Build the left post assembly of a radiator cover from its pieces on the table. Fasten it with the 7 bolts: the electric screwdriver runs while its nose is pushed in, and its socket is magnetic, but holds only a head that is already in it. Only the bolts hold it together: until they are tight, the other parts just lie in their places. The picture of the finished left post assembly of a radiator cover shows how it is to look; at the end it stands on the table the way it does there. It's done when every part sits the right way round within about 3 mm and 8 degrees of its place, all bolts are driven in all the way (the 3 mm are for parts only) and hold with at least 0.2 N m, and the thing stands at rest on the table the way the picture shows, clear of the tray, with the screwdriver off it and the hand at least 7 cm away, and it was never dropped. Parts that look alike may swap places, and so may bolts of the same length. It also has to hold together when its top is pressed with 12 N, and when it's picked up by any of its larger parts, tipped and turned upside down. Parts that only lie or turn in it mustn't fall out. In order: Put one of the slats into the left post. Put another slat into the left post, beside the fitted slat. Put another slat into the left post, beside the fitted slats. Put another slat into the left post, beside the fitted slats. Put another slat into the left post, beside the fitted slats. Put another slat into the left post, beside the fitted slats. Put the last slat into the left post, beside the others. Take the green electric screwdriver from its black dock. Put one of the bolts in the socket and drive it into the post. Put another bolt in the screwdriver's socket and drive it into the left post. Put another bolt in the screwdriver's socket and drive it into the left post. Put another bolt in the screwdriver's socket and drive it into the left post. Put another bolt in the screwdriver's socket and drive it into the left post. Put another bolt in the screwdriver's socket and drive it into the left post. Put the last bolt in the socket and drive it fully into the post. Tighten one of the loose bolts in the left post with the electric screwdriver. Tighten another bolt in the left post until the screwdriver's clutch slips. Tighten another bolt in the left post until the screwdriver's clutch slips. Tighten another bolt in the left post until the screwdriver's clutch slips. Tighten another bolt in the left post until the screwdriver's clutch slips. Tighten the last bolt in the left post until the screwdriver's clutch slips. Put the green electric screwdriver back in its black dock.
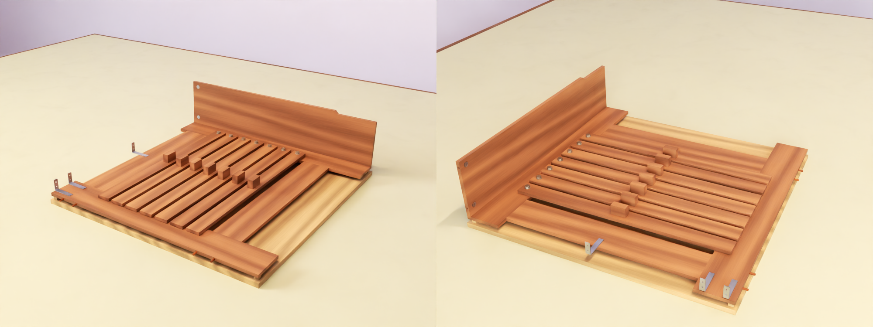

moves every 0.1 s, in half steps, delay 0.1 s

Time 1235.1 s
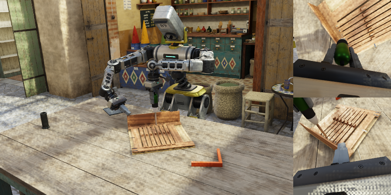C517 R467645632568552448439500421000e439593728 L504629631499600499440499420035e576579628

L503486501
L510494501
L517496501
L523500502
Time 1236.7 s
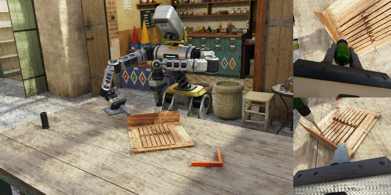C517 R467645632567552448439500421000e439593728 L510629632499600499440499420035e582579627

hold
L500506500
hold
L500504500
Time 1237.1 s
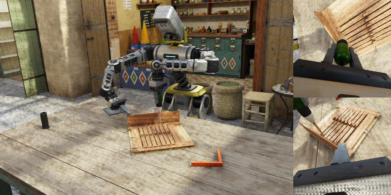C517 R467645632567552448439500421000e439593728 L510629632499600499440499420035e582579627

L500500500
L499500498e500492500
L499500498
hold
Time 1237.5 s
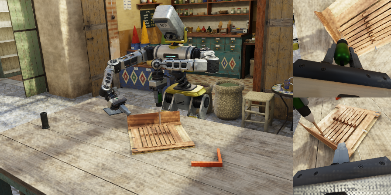C517 R467645632567552448439500421000e439593728 L510629632499600500440499420035e582578627

hold
hold
hold
hold
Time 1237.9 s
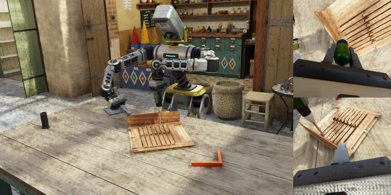C517 R467645632567552448439500421000e439593728 L510629632499600499440499420035e582578627

hold
L500502500
L498506501
L498510501
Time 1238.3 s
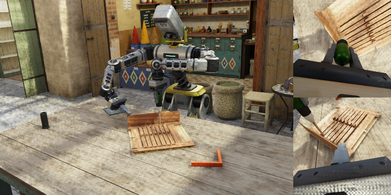C517 R467645632567552448439500421000e439593728 L510629632499600499440499420035e582578627

L498512501
L500512500
L500512500
L500512500
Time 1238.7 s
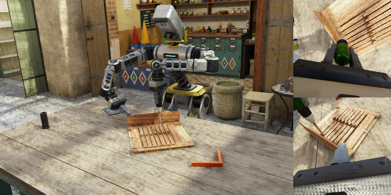C517 R467645632567552448439499421000e439593728 L509629632499600499440499420035e582579627

L500512500
L500514500
hold
hold
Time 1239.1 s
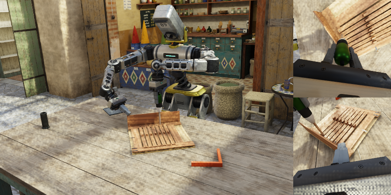C517 R467645632567552448439499421000e439593728 L509630632499600499440499420035e582579627

L500514500
hold
hold
hold
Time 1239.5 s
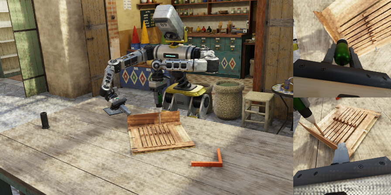C517 R467645632567552448439500421000e439593728 L509630632499600499440499420035e582579627

L502514499
hold
L499514498
hold
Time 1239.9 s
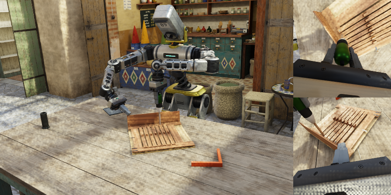C517 R467645632567552448439500421000e439593728 L510630632499600499440499420035e582579627

L499514498
hold
L499516498
hold
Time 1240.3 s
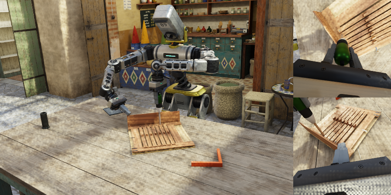C517 R467645632567552448439500421000e439593728 L509630632499600499440499420035e582579627

L502516499
hold
hold
hold
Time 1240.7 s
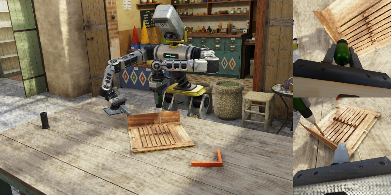C517 R467645632567553448439500421000e439593728 L510630632499600499440499420035e582579627

hold
hold
L500514500
L499504498
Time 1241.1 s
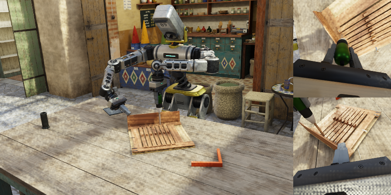C517 R467645632567552448439500421000e439593728 L510630632499600499440499420035e582579627

L499494498
L500488500
L500486500
L502482499
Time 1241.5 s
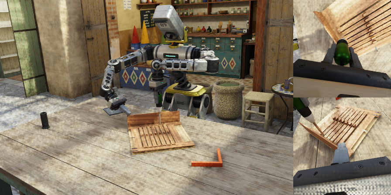C517 R467645632568552448439500421000e439593728 L510628632499600499440499420035e582579627

L504484500
L511492502
L518496502
L521500503
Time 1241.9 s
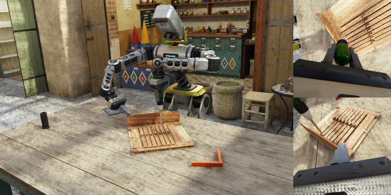C517 R467645632567552448439500421000e439593728 L511626632499600499440499420035e583578627

L521504503
L514504503
L507504500
L502504499
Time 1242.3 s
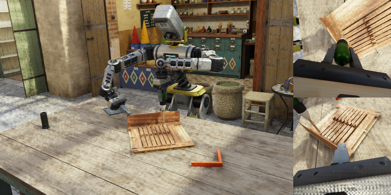C517 R467645632567552448439500421000e439593728 L515627633499600499440499420035e587578627

L500504500
L500506500
L500506500
L500506500
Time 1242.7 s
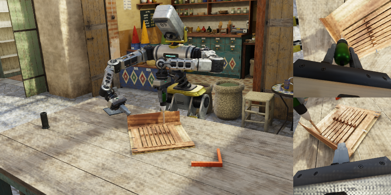C517 R467645632567552448439500421000e439593728 L515628633499600499440499420035e588579627

L500506500
L500508500
L500510500
hold
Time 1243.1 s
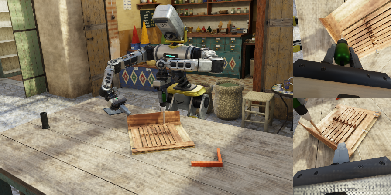C517 R467645632567552448439500421000e439593728 L515629633499600499440499420035e588579627

hold
L499506498
hold
L500504500
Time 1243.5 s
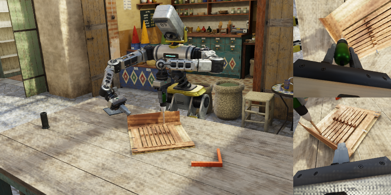C517 R467645632567552448439500421000e439593728 L515629633499600499440499420035e588579627

L500500500
hold
L499500498
hold
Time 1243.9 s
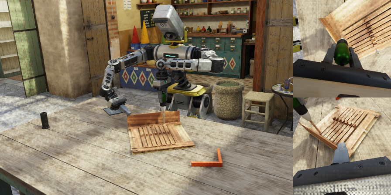C517 R467645632567552448439500421000e439593728 L515629633499600499440499420035e587579627

hold
hold
hold
hold
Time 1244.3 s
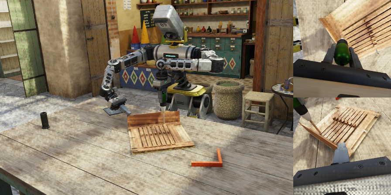C517 R467645632567552448439500421000e439593728 L515629633499600499440499420035e587579627

hold
L500504500
L500508500
L500510500
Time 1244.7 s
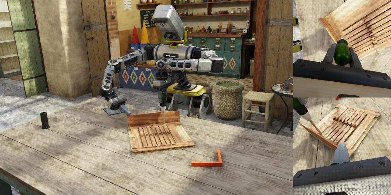C517 R467645632567552448439500421000e439593728 L515629633499600499440499420035e587579627

L500512500
L500514500
L500514500
L499514498
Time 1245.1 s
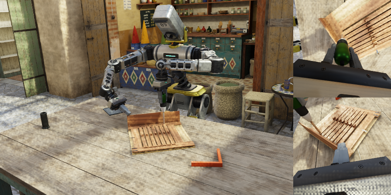C517 R467645632567552448439499421000e439593728 L515630633499600499440499420035e587580627

hold
L500512500
hold
hold
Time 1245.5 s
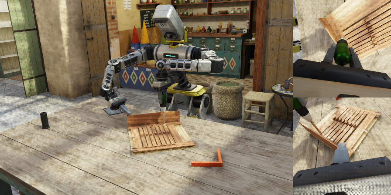C517 R467645632567552448439500421000e439593728 L515630633499600499440499420035e587580627

L500512500
hold
hold
L500512500
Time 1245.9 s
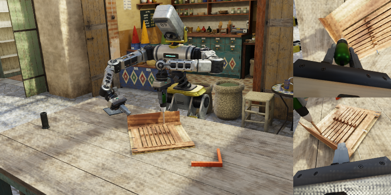C517 R467645632567552448439500421000e439593728 L515630633499600499440499420035e587580627

hold
L500512500
hold
L500512500
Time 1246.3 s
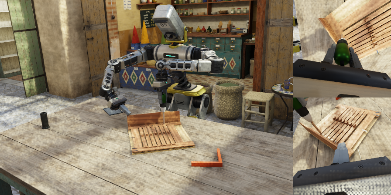C517 R467645632567552448439500421000e439593728 L515630633499600499440499420035e587580627

L502514499
hold
hold
L501514497
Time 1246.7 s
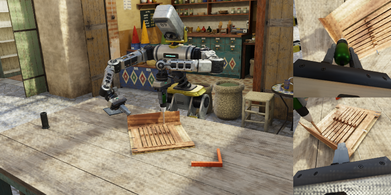C517 R467645632567552448439500421000e439593728 L515630633499600499440499420035e588580627

hold
hold
hold
hold
